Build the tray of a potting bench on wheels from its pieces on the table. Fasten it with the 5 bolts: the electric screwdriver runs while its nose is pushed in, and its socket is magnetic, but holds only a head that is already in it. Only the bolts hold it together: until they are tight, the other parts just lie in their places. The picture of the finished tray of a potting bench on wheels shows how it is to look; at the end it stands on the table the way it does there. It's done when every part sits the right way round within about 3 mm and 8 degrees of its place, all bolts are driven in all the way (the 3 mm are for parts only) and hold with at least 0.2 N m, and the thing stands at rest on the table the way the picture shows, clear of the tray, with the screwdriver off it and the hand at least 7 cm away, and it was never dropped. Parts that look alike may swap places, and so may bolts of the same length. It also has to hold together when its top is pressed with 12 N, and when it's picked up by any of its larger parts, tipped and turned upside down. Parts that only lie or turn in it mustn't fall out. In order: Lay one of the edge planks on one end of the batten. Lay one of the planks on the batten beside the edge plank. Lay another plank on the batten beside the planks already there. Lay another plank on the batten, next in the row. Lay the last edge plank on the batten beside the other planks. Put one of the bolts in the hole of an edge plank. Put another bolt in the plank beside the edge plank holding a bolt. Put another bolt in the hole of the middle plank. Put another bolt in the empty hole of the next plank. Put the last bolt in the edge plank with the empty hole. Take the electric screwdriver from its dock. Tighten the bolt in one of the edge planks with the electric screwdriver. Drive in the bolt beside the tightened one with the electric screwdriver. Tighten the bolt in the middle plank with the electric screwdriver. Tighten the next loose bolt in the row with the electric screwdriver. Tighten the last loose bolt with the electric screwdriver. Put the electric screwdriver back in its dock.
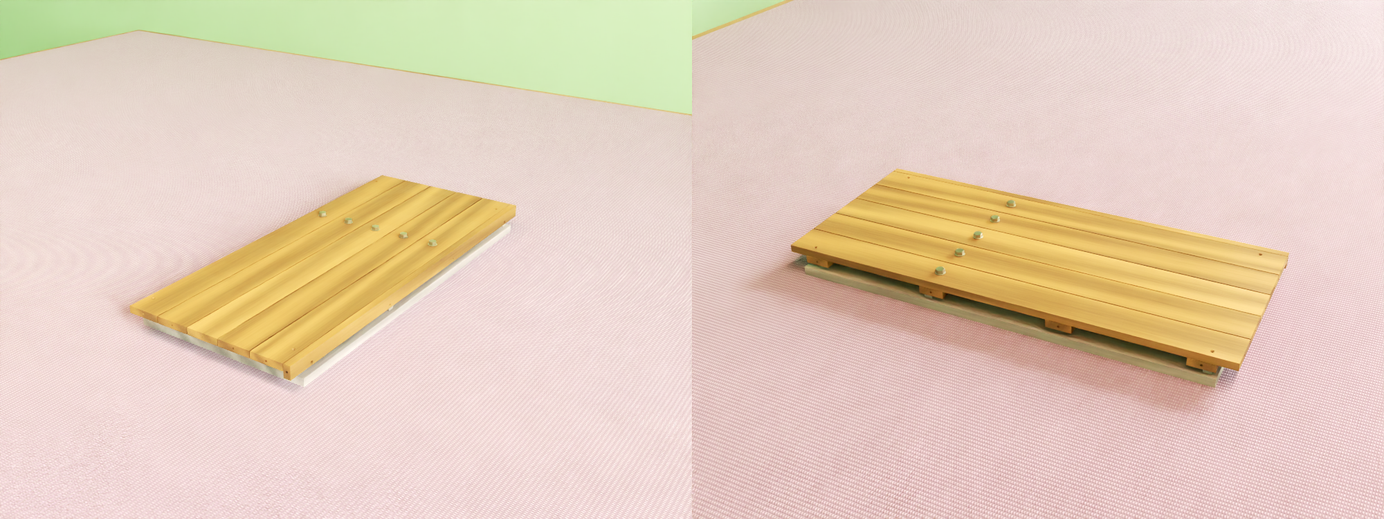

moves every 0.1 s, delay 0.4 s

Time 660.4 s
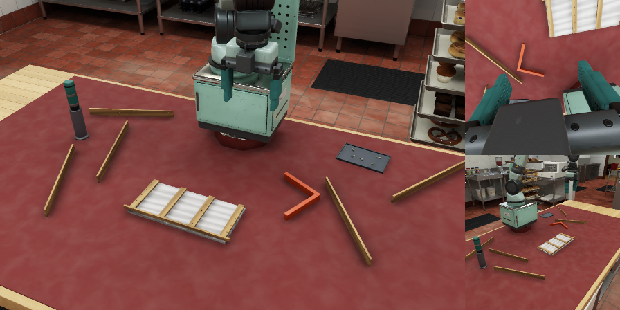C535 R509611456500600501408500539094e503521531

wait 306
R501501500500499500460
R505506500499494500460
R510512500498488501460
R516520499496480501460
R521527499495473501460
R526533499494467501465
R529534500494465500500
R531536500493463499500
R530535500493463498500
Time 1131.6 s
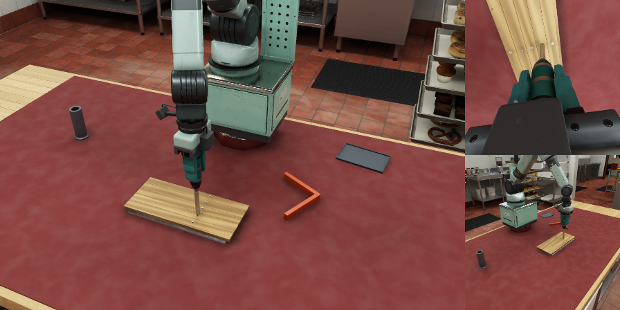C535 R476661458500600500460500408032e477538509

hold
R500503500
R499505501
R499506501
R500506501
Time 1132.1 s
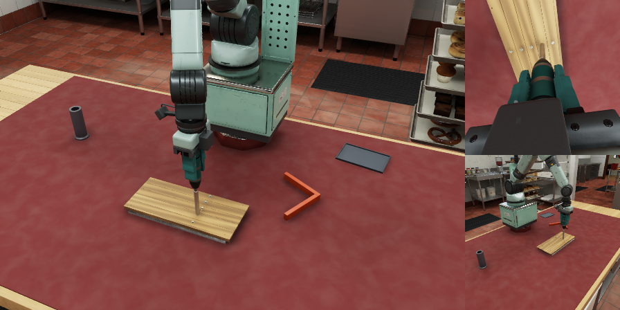C535 R476661458500600500460500408032e477538509

hold
hold
hold
hold
hold
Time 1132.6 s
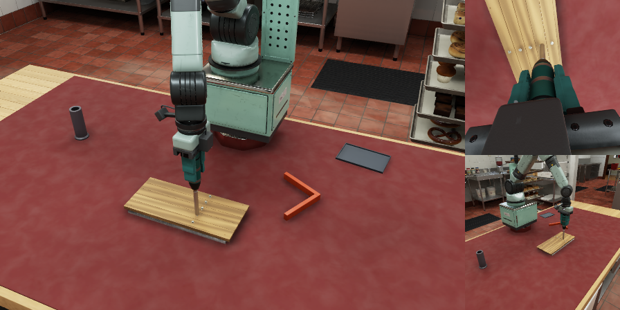C535 R476662458500600501460501408032e477539508

hold
Re492503500
hold
hold
R500503500
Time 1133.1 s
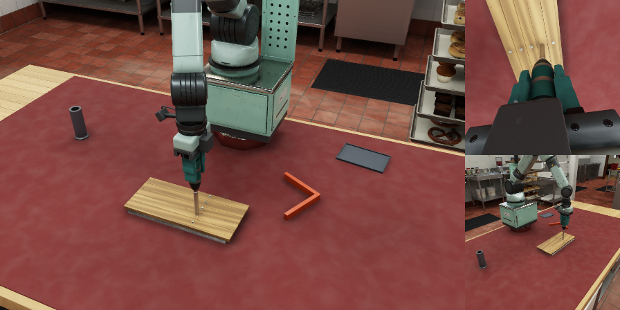C535 R476662458499600501460501408032e477539508

R500504500
R500504501
hold
hold
R500503500
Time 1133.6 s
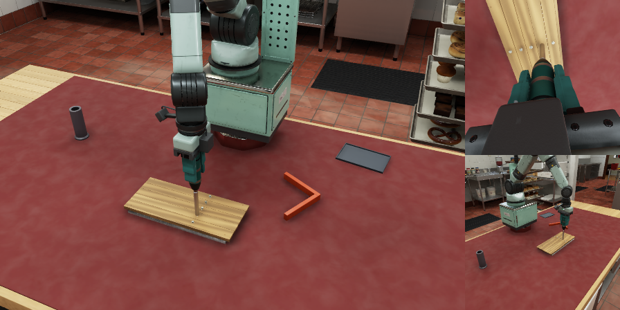C535 R476662458500600501460501408032e475539508

hold
hold
hold
R500504500
hold
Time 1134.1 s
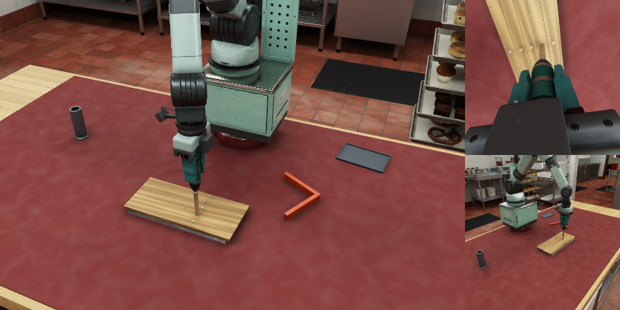C535 R476662458500600501460501408032e475539508

hold
hold
hold
hold
hold
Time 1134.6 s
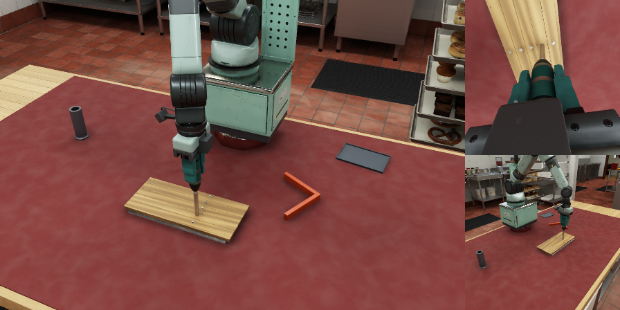C535 R476663458500600501460501408032e475539508

hold
R501504500
hold
hold
hold
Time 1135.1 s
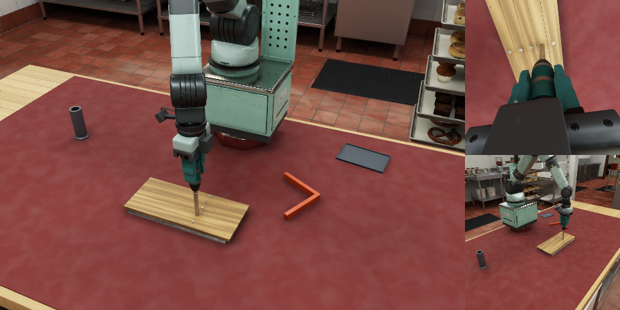C535 R476663458500600501460501408032e475539508

R500504500
hold
hold
hold
hold
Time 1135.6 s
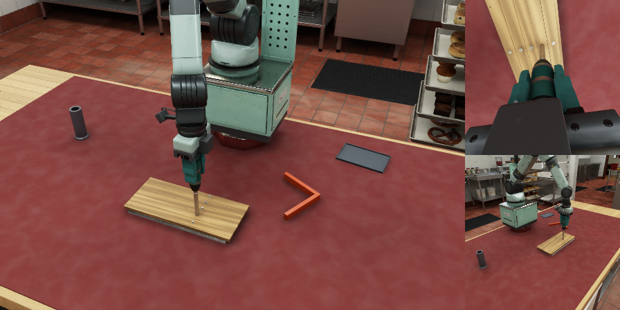C535 R476663458500600501460501408032e475540508

hold
R500504500
hold
hold
hold
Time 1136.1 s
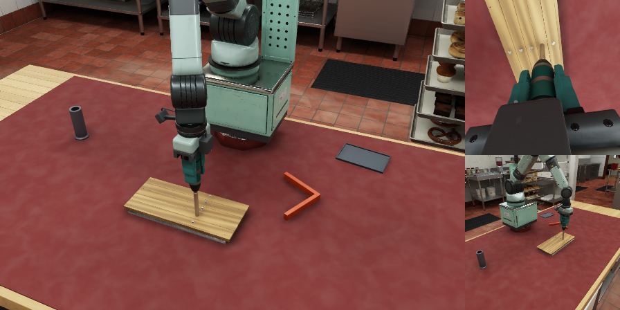C535 R476663458500600501460501408032e475540508

hold
R500504501
hold
hold
hold
